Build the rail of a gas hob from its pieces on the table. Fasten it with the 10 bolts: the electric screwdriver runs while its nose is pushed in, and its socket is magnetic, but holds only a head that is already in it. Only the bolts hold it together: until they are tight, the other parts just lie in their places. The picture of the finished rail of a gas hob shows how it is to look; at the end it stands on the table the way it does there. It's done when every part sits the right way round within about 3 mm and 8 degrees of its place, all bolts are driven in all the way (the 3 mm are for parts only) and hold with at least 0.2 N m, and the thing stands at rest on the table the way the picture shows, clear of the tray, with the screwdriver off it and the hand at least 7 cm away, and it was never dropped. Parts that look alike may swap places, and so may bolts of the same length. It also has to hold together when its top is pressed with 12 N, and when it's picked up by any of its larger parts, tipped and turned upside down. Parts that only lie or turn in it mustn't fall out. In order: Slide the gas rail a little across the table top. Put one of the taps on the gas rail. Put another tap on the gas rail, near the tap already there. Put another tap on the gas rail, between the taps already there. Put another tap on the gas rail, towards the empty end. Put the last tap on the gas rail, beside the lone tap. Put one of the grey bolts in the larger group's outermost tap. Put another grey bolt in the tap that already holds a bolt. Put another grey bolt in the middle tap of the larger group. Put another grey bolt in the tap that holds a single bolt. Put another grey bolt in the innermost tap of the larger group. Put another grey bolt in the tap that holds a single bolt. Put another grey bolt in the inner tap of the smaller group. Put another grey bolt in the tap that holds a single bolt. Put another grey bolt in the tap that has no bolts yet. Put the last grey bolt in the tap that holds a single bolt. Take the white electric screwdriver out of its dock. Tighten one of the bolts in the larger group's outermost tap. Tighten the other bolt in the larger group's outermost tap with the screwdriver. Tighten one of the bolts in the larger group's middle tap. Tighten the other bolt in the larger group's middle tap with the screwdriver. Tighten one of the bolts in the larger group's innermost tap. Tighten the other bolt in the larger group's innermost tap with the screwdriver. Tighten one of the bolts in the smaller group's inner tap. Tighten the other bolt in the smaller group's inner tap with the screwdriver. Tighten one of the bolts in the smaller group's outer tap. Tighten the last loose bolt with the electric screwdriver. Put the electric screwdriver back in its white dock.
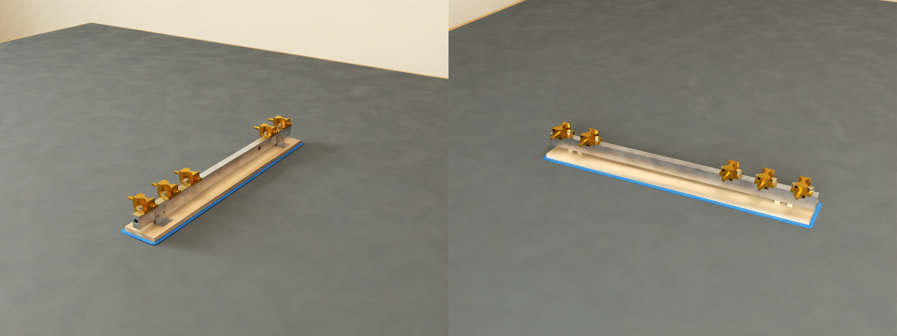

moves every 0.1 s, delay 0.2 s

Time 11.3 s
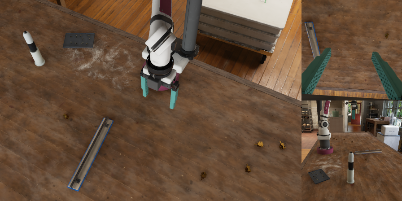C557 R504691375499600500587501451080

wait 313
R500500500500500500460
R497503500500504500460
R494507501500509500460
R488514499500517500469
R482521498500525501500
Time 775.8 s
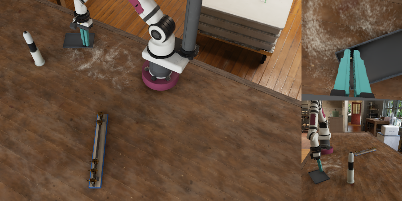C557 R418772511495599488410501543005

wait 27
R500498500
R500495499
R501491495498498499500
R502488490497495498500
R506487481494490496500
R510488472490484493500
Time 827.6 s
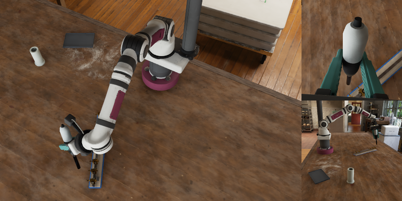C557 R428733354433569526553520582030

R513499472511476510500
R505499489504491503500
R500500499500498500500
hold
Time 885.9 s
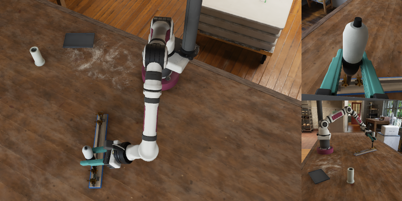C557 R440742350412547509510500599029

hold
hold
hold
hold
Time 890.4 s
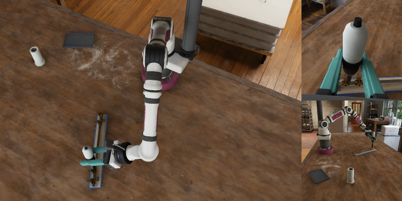C557 R440742350412546510511500599029

R500498500
R501497500499499499500
R501494500
R501490498
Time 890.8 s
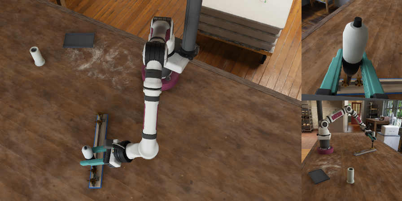C557 R440741350412547507508501600029

R500490496500501500500
R498490493500502500500
R498492492500502500500
R498495493500502500500
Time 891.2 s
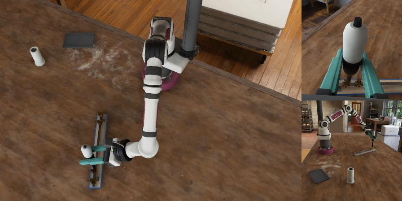C557 R440738349412547508509500600029

R499497495
hold
hold
hold
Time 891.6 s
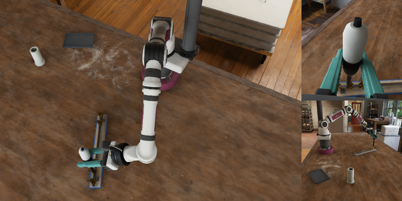C557 R439736346413547510511500599029

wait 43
R500500500
R500501500
R501504499
R502506499
R502506499
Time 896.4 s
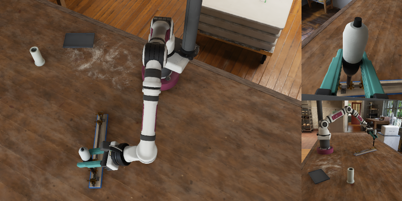C557 R439736346412547510511500599029

R502505499
R501503499
R500502500
R500503501
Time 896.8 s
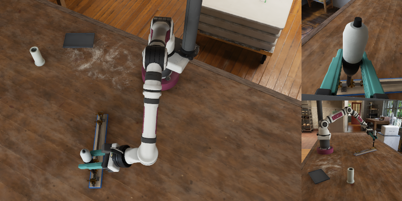C557 R440739346412547510511500599029

R500503501
R500502500
R500502500
R500503500
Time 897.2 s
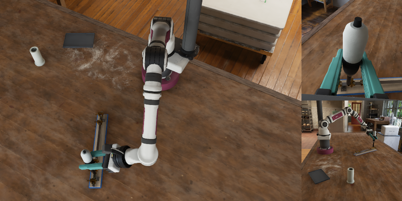C557 R440740346412547510511500599029

R500503500
R500504501
R500505501
hold
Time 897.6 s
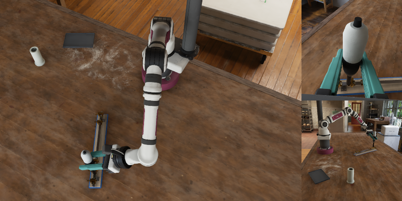C557 R440741346412547510511500599029

R500504501
R500504500
R499504500500501500500
hold
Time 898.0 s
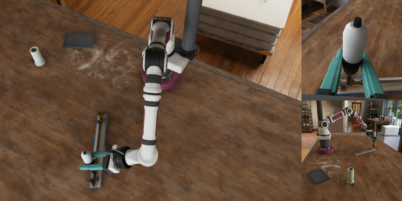C557 R440742346412547509510500599030

hold
hold
hold
hold
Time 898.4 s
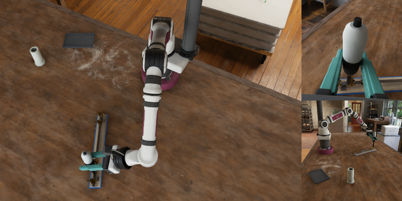C557 R440742346412547510511500599030

hold
R500502500
hold
hold
hold
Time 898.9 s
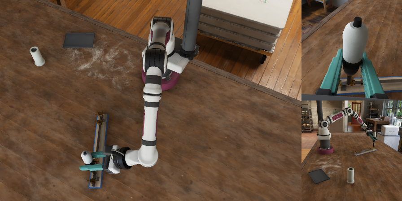C557 R440742346412547510511500599030

hold
hold
hold
hold
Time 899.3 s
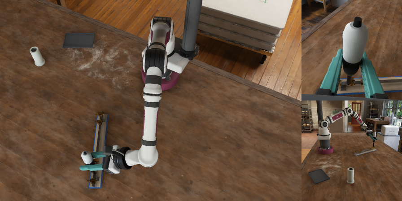C557 R440742346412547510511500599030

hold
hold
hold
hold
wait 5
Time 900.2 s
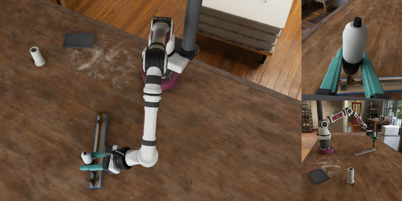C557 R440742346412547510511500599030

hold
hold
hold
hold
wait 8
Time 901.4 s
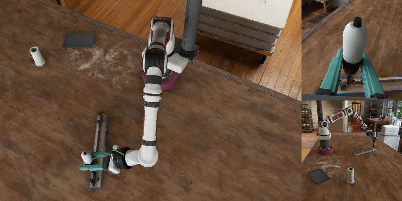C557 R440742346412547510511500599030

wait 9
R499502500499499500500
R499501500499498500500
R499500499500497500500
R500499500
R500498500499499500500
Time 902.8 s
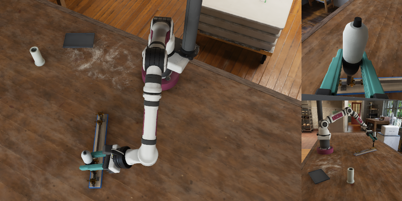C557 R440742346412547508509500600030

R500496500500499500500
R500493499
R500490502500501500500
R500490506500503500500
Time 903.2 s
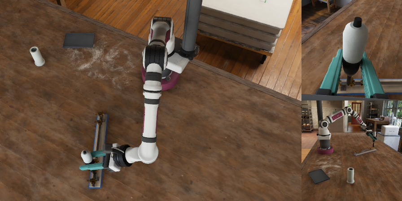C557 R440740346412547506507500600030

R500492511500505500500
R500495515500507501500
R499497517500509501500
R498498517500509500500
